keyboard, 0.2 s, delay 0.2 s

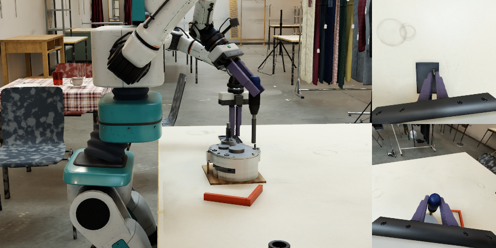R 207 240 1579, 63 71 -33, -46 0 -89, 34. L 193 492 2109, -1 100 0, 97 1 25, 11. Base. Camera 519, 0 21 98, 100 1 0

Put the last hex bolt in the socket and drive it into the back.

R> x10 L> f2
